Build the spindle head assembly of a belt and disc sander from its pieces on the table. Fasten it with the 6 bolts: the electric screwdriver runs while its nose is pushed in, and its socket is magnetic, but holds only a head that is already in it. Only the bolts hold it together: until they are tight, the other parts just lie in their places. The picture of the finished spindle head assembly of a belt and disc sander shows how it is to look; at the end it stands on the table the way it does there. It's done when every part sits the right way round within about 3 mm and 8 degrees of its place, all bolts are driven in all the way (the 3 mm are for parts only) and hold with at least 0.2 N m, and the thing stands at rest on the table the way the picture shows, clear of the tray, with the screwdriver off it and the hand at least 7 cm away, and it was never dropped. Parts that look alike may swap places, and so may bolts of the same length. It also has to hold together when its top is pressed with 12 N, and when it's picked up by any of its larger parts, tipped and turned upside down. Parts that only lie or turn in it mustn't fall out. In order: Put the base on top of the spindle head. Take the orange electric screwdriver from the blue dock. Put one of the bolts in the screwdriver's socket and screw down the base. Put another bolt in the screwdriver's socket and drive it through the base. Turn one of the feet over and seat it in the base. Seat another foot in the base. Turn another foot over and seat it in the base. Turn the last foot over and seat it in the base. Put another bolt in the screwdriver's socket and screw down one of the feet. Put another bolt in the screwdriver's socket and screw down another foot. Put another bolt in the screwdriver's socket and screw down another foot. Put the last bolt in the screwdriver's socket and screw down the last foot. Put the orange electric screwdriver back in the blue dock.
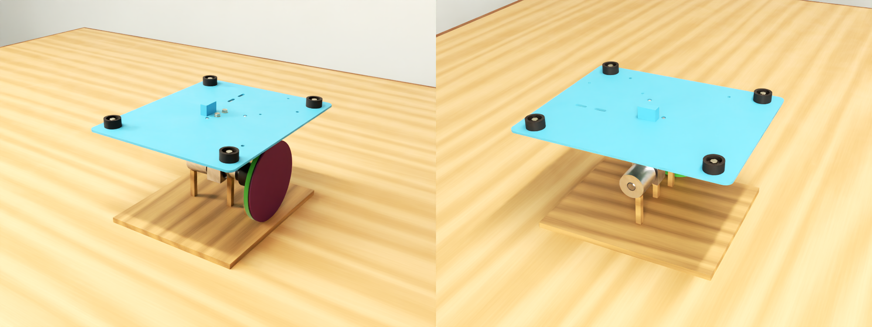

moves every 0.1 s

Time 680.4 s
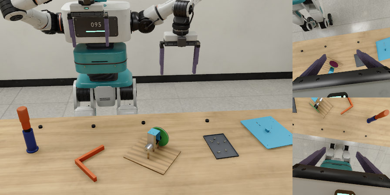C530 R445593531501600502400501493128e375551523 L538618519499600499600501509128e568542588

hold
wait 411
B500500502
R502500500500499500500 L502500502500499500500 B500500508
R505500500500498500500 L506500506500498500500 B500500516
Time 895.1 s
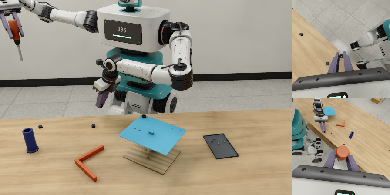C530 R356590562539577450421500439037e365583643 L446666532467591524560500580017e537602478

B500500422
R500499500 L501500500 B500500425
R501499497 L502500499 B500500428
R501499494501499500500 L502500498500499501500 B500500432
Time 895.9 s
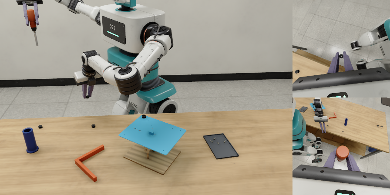C530 R353590613518577439404500472037e394581689 L428665553477591534585501553017e489603469

R498499485500497500500 L504500493500497500500 B500500466
R497499483500497500500 L505500492500497500500 B500500474
R497499482500496500500 L505500491500496500500 B500500483
R497499481500496500500 L505500491500496500500 B500500492
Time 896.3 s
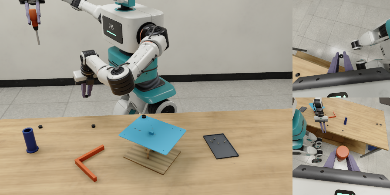C530 R354590615518577439404501473037e398577693 L427665554478591535585501552017e483602468

R498499481500497500500 L505500491500496499500
R498499485500497501500 L504500492500497499500
R498499491e497493495 L503500496500498500500
R499499495500499500500 L502500498e503497498
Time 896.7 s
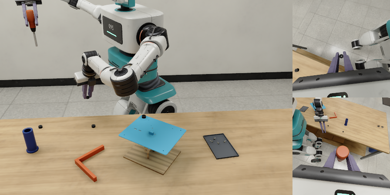C530 R353590610519578440405500469037e396574690 L429666552477591534583500556017e486602466

hold
L500500500
hold
hold
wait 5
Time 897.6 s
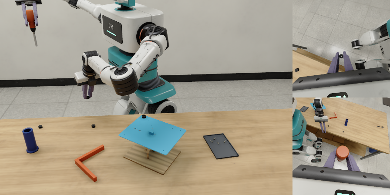C530 R353589609520578440405500469037e396573690 L429666551477591534583500555017e486602466

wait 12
L501500499
L504499495
L509497489
L516493479
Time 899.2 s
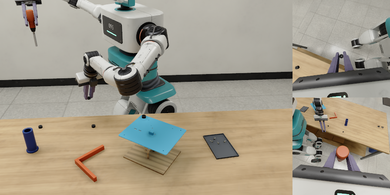C530 R353590609520578440405500469037e396573690 L430665549477591534583501556017e490601465

L523489471
L527487466
L529486462
L530487460
